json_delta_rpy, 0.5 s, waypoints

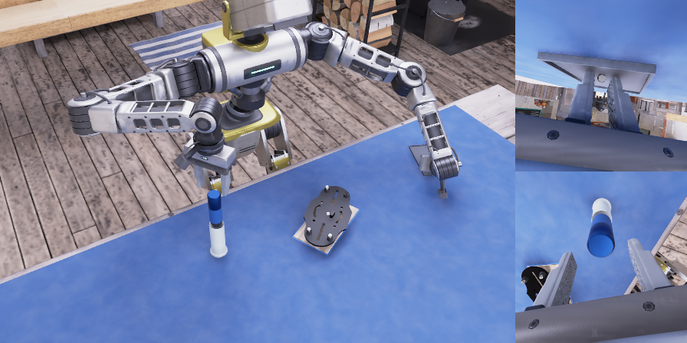R 361 -277 1013, 0 0 -100, -82 -57 -1, 58. L 388 484 778, -59 54 -60, -68 -74 0, 16. Base. Camera 1171 -601 1854, -65 36 -68, 48 88 0

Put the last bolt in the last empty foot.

{"right": {"position": {"x": 0.0, "y": 0.8, "z": 0.9}, "rotation": {"roll": -0.1, "pitch": -0.1, "yaw": 0.2}}, "left": {"position": {"x": 0.0, "y": 0.0, "z": 8.0}, "rotation": {"roll": -0.1, "pitch": -0.3, "yaw": -0.3}, "grip": 0.00}}
